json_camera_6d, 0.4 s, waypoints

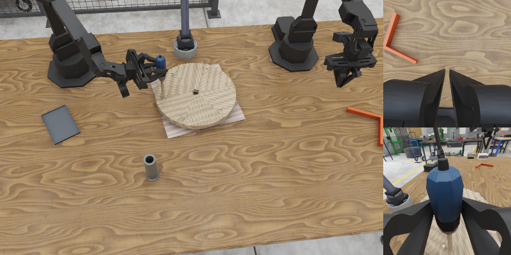R -97 -199 1058, 85 -11 51, 40 77 -50, 31. L 488 -145 1046, -1 62 78, -99 8 -7, 6. Camera 1744, 2 -55 -84
{"right": {"position": [-0.097, -0.199, 1.058], "rotation": [0.339, -0.629, -0.700, 0.402, 0.769, -0.497], "gripper": 0.031}, "left": {"position": [0.488, -0.145, 1.046], "rotation": [0.103, 0.778, -0.619, -0.995, 0.077, -0.069], "gripper": 0.006}}

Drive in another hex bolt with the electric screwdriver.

{"right": {"position": [-0.097, -0.196, 1.062], "rotation": [0.337, -0.626, -0.703, 0.402, 0.771, -0.494], "gripper": 0.021}, "left": {"position": [0.487, -0.144, 1.047], "rotation": [0.107, 0.784, -0.612, -0.994, 0.074, -0.078], "gripper": 0.006}}
